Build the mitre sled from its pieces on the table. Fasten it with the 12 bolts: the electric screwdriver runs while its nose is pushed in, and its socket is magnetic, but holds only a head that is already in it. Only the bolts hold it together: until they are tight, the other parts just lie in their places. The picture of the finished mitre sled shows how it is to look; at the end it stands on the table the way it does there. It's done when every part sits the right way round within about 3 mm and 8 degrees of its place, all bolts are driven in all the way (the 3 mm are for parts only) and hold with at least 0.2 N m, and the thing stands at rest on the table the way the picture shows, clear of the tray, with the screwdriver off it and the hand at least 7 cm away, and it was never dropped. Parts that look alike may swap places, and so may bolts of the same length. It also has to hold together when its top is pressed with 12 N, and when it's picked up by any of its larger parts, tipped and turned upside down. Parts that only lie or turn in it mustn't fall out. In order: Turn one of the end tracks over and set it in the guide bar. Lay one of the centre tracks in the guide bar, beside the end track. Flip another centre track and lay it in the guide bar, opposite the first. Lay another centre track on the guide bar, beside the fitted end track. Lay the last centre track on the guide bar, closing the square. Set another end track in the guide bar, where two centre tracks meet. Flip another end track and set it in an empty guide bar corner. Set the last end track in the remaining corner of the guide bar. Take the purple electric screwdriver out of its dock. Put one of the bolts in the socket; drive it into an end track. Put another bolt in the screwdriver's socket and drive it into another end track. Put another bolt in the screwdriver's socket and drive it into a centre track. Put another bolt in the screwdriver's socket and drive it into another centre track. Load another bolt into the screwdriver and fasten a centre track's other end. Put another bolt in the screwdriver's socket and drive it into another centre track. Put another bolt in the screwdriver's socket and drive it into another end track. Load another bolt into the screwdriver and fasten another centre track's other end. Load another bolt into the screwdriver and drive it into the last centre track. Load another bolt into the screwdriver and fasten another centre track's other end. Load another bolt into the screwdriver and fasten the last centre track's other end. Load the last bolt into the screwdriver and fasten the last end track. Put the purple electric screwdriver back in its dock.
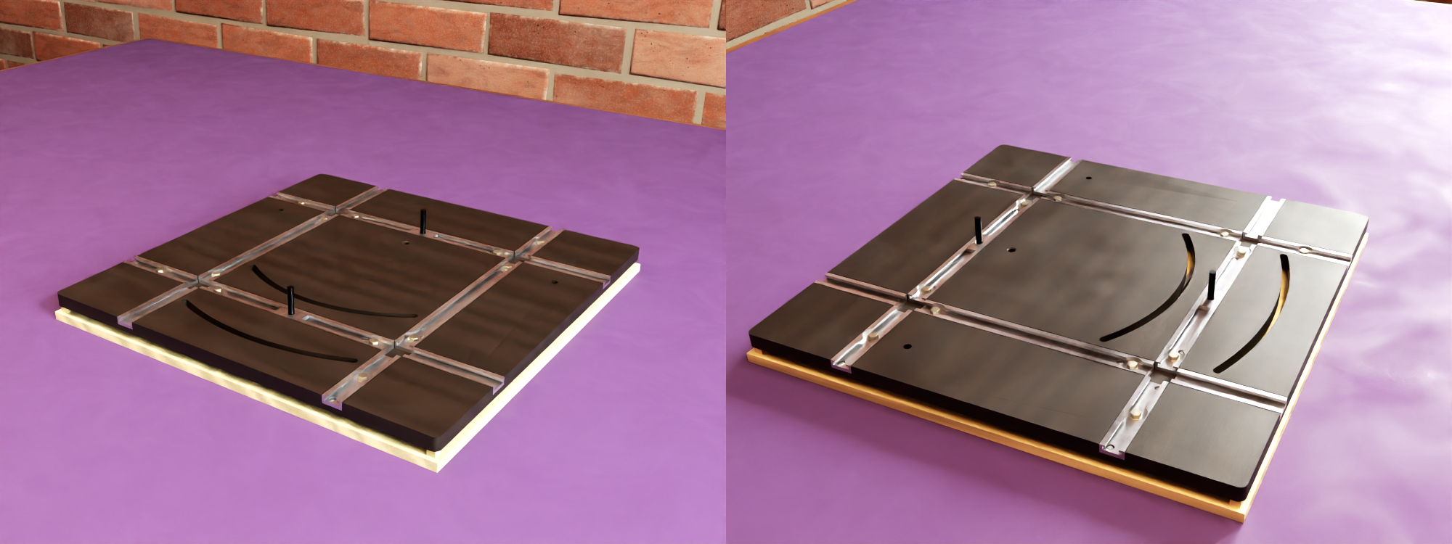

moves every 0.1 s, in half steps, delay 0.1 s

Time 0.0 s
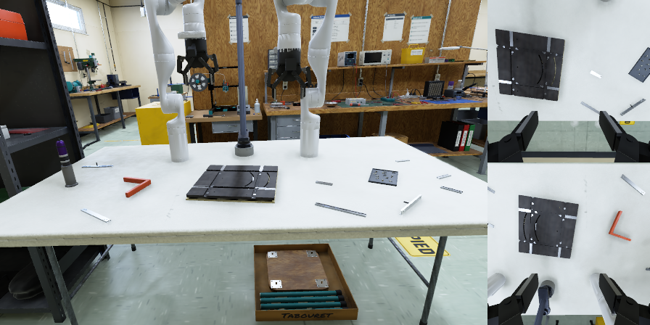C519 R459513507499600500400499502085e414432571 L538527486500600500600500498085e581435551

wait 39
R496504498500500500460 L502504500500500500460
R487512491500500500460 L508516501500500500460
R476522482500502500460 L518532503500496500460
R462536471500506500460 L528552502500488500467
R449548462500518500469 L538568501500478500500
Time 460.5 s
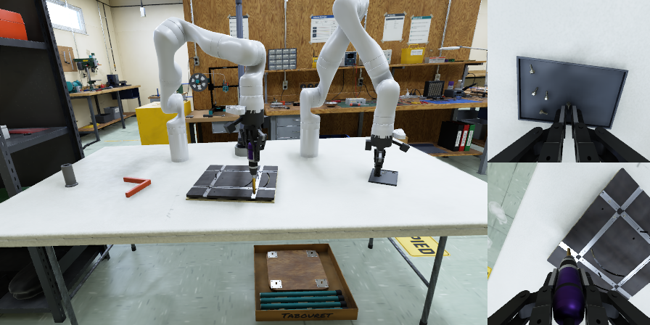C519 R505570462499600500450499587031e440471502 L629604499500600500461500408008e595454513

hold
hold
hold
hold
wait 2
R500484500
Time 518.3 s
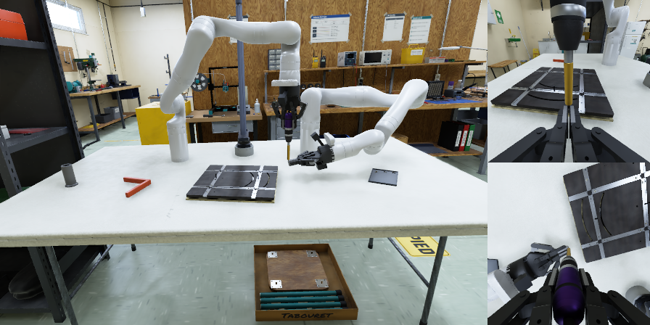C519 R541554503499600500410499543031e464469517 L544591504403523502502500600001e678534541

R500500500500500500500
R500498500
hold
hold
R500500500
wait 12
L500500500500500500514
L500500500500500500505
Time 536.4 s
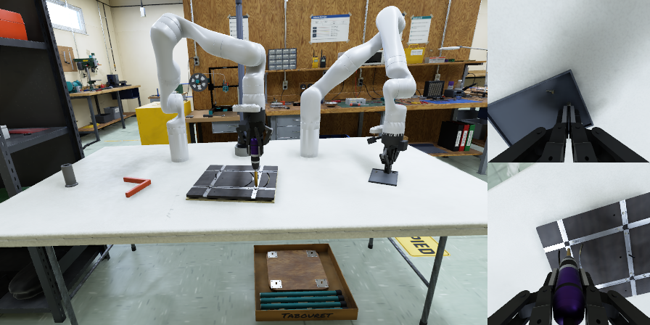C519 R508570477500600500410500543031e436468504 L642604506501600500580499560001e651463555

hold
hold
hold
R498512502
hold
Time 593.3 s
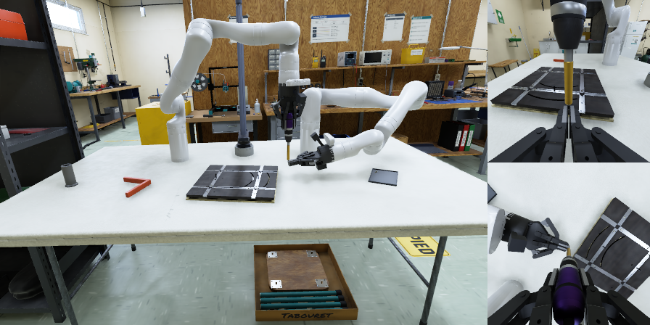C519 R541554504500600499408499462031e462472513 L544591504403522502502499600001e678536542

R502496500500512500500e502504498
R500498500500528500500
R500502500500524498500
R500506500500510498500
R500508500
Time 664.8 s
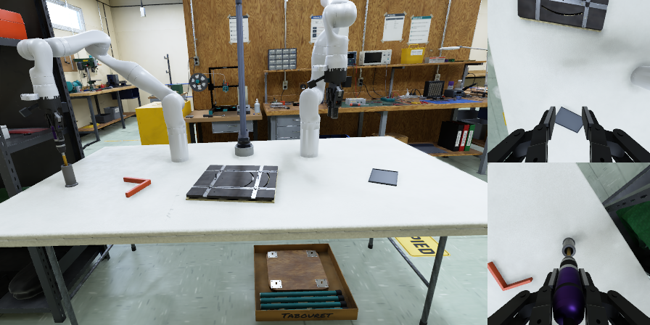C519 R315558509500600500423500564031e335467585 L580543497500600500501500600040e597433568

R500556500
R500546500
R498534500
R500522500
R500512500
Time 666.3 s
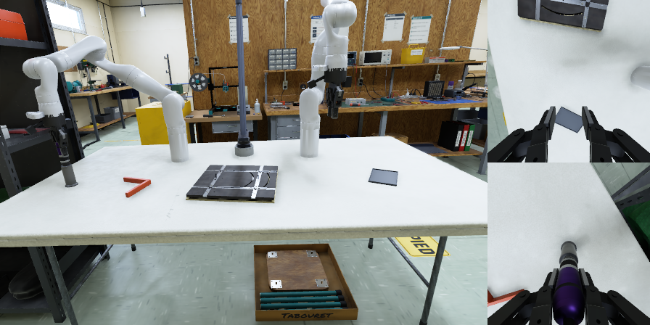C519 R315573509499600500423499563031e330473584 L580543497500600500501500600040e597433568

hold
hold
hold
R500490500
R500476500
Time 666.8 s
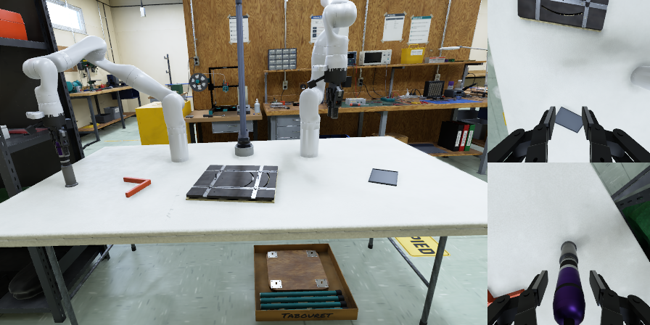C519 R315573509499600500423499563062e330473584 L580543497500600500501500600040e597433568

R500454500e510486505
R500438502
R498424500
R500422500
R500436500
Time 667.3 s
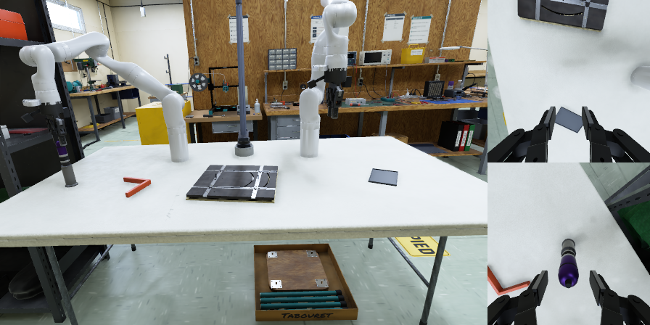C519 R315559509499600500423499563062e334468585 L580543497500600500501500600040e597433568

R500454498
R500478498
R502492498
hold
hold
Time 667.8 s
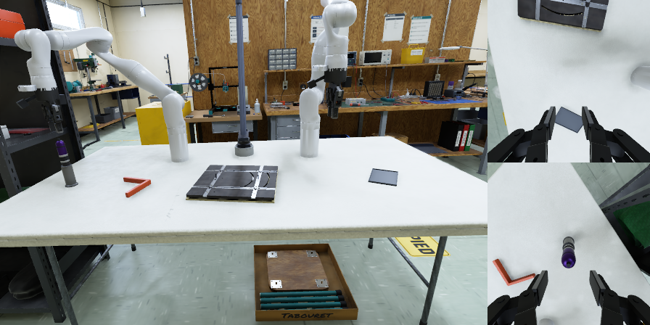C519 R315549509499600500423499563062e337464585 L580543497500600500501500600040e597433568

hold
hold
hold
hold
hold
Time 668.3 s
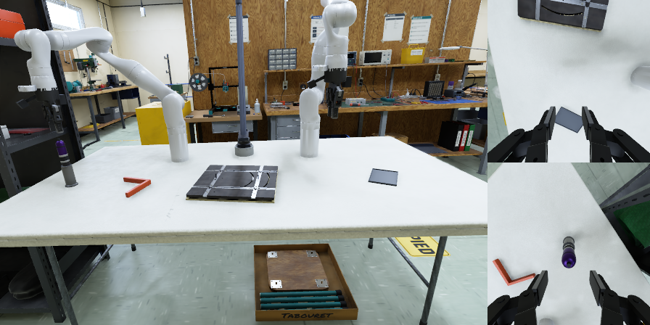C519 R315549509499600500423499563062e337464585 L580543497500600500501500600040e597433568

hold
hold
hold
hold
hold
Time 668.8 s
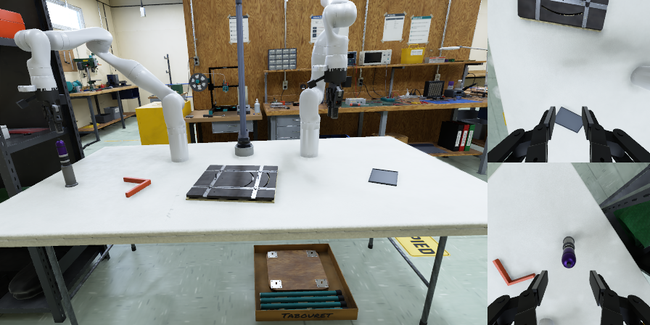C519 R315549509499600500423499563062e337464585 L580543497500600500501500600040e597433568

done
